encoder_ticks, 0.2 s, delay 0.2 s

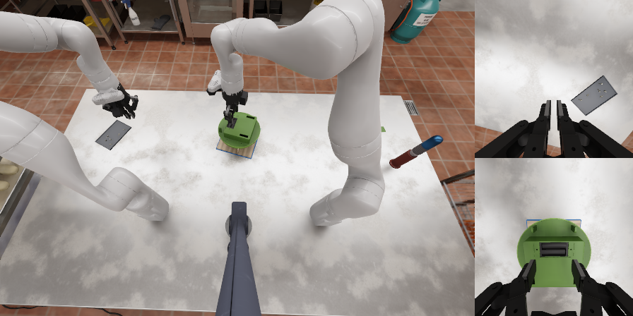R joints 59 34 22 86 -14 62 39, 414 35 177, 0 0 -100, 96 -28 0, 55. L joints -63 26 -60 113 28 57 149, 395 449 186, 0 1 -100, -36 93 1, 9. Camera -98 2 805, 44 1 -90, 3 -100 0
2720,2437,2295,3026,1894,2757,2493,55,1330,2349,1367,3330,2369,2691,3738,9

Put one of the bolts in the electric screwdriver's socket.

2720,2439,2295,3025,1893,2758,2493,56,1304,2395,1497,3327,2406,2614,3610,10
